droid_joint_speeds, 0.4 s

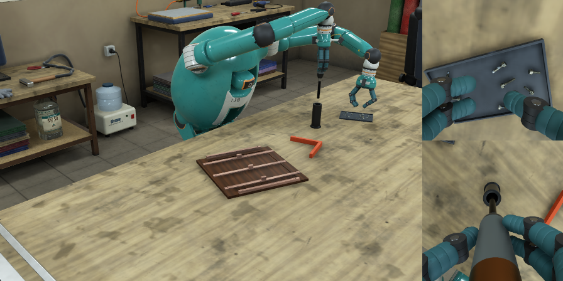R joints 141 19 -72 63 -72 101 -56, 462 141 273, 1 0 -100, 70 -71 0, 21, tips 0 -20 145, 12 17 146, -12 18 146. L joints 97 87 -77 87 -73 78 28, 530 394 51, -5 -14 -99, 99 12 -7, 24, tips 0 19 135, 12 -23 141, -12 -23 141. Torso joints 370. Base. Camera 1552 -1543 813, -66 63 -41, 69 72 -1

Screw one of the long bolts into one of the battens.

[0.02, 0.00, 0.01, -0.01, 0.00, 0.01, 0.00, 0.95, 0.000, 0.000, 0.000, 0.000, 0.000, 0.000, 0.000, 0.000, 0.000, -0.06, -0.05, -0.11, -0.02, -0.02, -0.18, 0.00, 0.81, 0.000, 0.000, 0.000, 0.000, 0.000, 0.000, 0.000, 0.000, 0.000, -0.007, 0.000, 0.000, 0.000]
